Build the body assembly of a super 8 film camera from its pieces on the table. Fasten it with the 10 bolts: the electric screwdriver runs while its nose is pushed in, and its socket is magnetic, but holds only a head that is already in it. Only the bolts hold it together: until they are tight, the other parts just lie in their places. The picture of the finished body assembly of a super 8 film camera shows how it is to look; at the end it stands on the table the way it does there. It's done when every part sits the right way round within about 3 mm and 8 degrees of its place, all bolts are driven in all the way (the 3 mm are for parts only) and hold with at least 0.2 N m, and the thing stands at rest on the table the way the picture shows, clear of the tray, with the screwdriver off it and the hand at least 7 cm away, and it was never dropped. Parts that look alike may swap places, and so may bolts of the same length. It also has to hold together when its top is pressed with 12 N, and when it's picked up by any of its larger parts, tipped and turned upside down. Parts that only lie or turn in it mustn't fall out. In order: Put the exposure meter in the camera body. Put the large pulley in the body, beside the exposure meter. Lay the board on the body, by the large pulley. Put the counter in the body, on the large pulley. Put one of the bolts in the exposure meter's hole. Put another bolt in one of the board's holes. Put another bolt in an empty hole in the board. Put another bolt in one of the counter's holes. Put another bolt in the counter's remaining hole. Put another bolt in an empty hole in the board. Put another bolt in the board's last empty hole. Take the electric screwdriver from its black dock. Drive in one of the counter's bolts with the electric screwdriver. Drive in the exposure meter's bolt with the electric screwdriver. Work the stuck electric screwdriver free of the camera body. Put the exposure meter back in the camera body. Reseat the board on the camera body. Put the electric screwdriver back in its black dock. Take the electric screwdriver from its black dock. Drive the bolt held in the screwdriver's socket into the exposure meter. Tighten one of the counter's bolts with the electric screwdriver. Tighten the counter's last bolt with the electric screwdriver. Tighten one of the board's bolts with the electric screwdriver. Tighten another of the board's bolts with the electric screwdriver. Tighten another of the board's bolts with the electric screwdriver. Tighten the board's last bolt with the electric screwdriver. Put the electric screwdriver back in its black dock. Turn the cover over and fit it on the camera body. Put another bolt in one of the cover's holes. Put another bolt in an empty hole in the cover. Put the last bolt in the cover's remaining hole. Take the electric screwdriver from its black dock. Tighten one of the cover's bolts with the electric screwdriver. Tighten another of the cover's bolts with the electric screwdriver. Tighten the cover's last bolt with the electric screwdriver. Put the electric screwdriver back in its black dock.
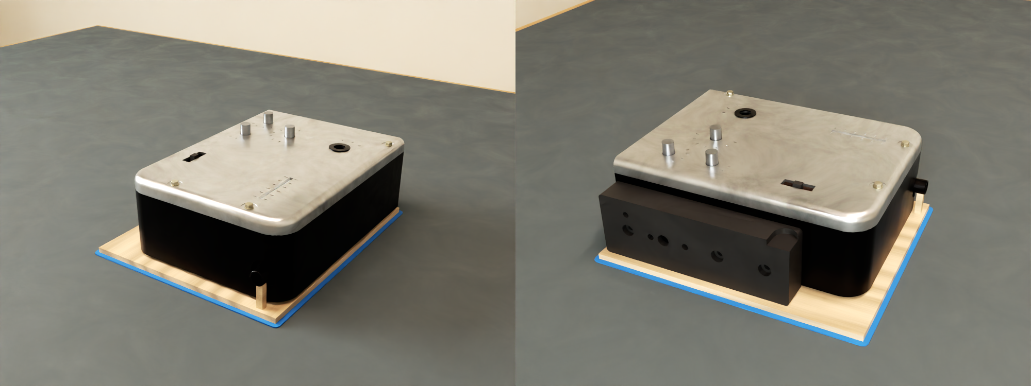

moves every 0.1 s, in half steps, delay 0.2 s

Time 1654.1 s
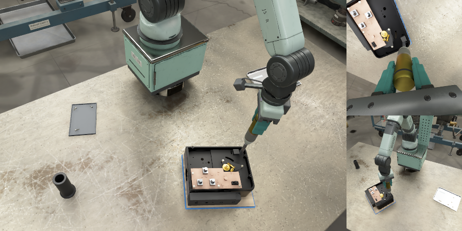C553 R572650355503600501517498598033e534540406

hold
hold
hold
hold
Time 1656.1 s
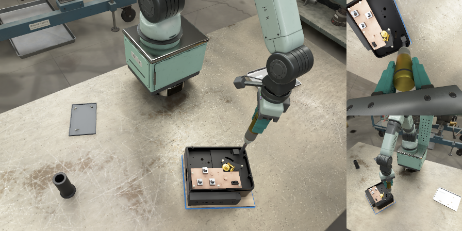C553 R572650356503600499518501598033e535539407

R498500504499500498500
R498498504499500498500
R499498503499500498500
hold
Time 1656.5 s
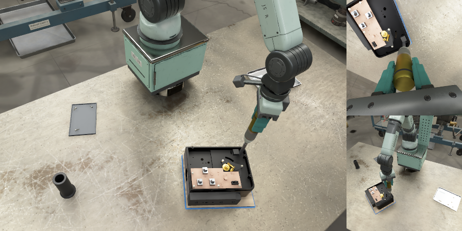C553 R572650356503600497518502598033e534539409

hold
R499500498
hold
hold
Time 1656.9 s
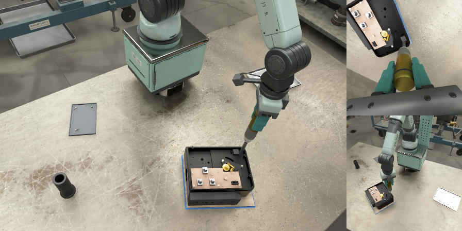C553 R572650357503600496518503598033e534538410

hold
hold
hold
hold
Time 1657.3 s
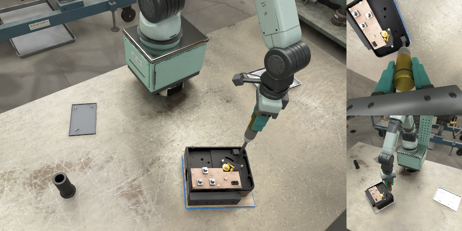C553 R572650357504600496518503598033e534538410

hold
hold
hold
R500498500501500502500
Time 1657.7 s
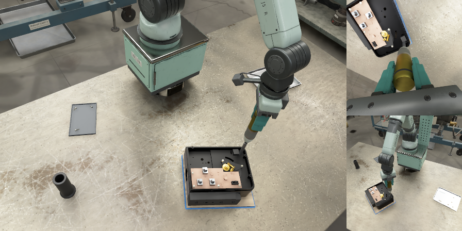C553 R572650357504600496518503598033e534538410

hold
R500498500
hold
hold
